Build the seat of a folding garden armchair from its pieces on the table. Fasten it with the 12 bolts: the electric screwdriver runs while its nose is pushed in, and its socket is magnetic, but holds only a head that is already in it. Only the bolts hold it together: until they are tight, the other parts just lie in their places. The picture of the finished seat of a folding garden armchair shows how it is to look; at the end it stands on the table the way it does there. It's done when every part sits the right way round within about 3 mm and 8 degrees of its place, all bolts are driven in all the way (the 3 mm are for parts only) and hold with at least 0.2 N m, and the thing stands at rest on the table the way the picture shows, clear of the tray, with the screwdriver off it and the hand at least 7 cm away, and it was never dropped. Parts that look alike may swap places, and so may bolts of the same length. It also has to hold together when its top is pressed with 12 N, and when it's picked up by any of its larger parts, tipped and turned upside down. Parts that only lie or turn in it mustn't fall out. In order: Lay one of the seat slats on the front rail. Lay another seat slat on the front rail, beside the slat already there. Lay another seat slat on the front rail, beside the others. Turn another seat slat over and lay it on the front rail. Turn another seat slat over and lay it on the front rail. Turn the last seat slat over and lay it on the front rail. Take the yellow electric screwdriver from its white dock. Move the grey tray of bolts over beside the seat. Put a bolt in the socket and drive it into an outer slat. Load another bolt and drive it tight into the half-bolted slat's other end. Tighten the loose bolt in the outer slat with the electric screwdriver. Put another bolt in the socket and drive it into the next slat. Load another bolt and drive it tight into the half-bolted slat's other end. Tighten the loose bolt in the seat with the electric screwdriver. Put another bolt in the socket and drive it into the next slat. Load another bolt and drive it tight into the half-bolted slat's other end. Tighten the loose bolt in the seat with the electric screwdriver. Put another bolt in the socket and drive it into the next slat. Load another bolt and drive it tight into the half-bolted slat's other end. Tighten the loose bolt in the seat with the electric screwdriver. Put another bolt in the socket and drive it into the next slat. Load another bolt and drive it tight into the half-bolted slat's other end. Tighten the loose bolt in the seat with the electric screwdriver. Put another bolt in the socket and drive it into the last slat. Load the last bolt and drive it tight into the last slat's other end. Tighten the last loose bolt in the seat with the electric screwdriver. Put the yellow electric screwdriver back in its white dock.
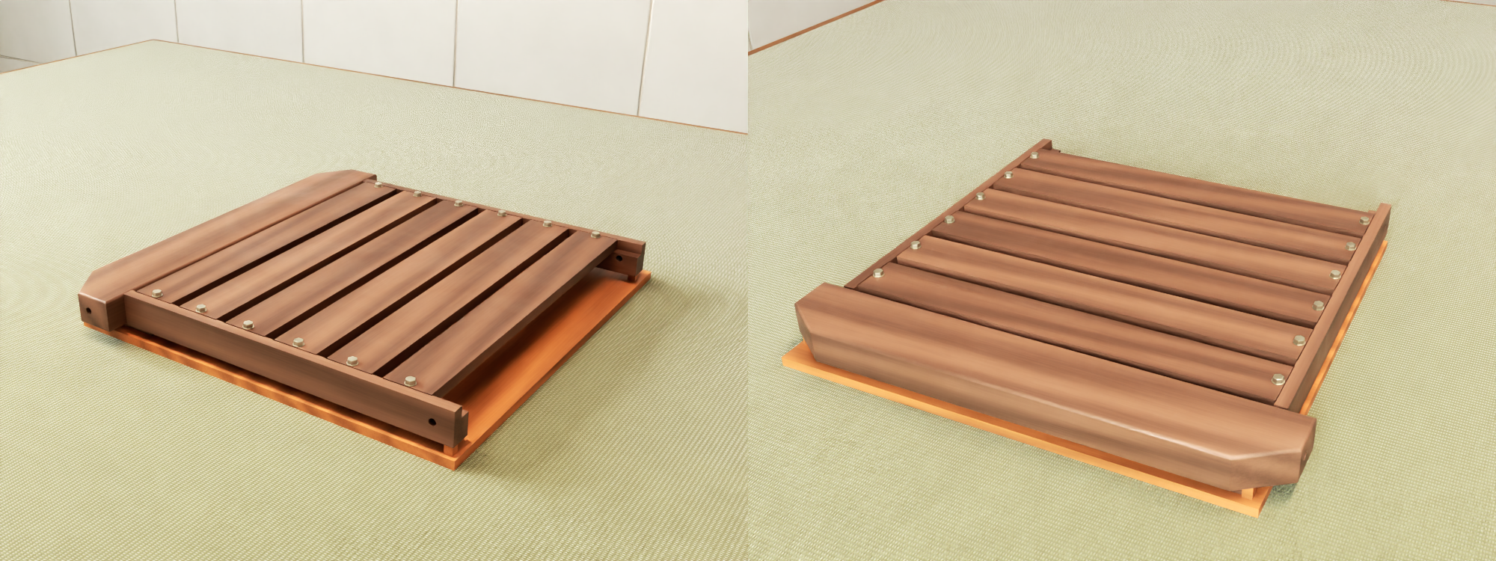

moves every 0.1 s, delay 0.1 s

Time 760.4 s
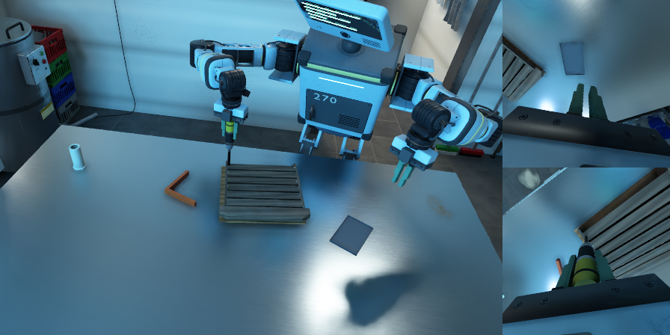C539 R495692529500600500593500464032e464645599 L620672452489599491562500422011e691643489

R500500503
R500501504
R500501505
hold
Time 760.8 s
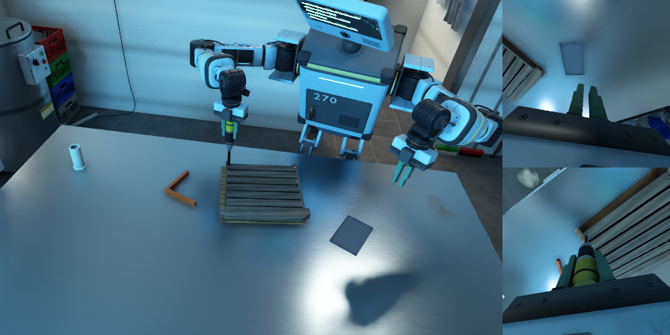C539 R495692530500600498593499464032e464645601 L620672452489599491562500422011e691643489

R500501502
R500501500
hold
R500501500
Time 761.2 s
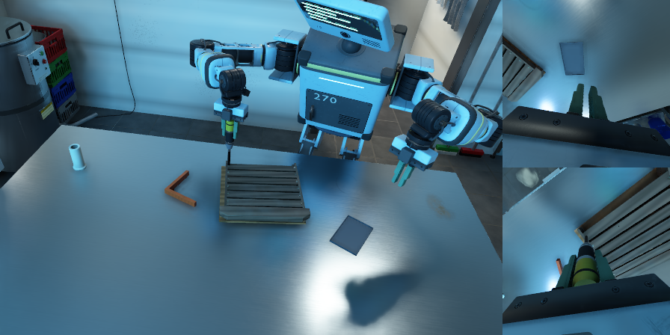C539 R495692530500600499593499464032e464645600 L620672452489599491562500422011e691643489

hold
hold
hold
hold
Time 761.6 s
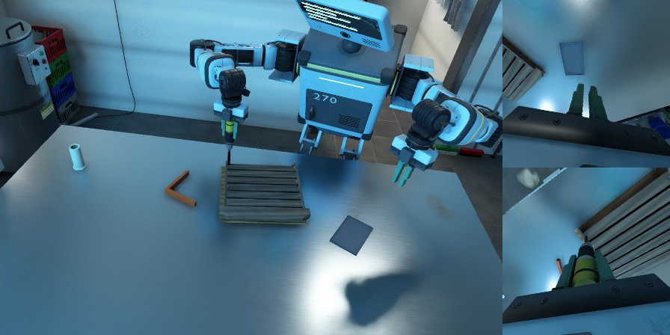C539 R495692530500600499593499464032e464645600 L620672452489599491562500422011e691643489

hold
hold
hold
hold
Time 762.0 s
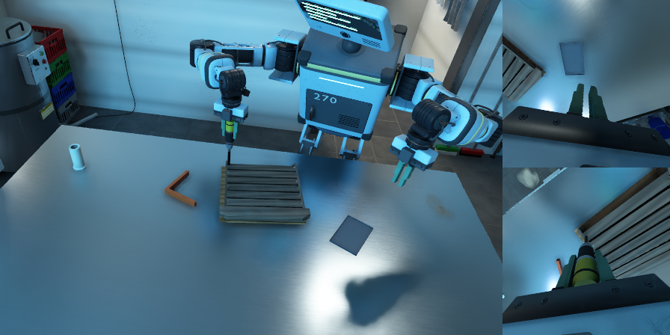C539 R495692530500600499593499464032e464645600 L620672452489599491562500422011e691643489

R500502501
R500504501
R500506501
hold
R500504501
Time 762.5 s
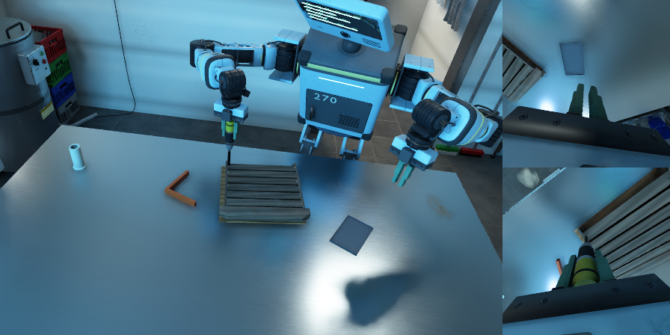C539 R496693530500600499593499464032e464646600 L620672452489599491562500422011e691643489

R500504501
hold
R500504501
hold
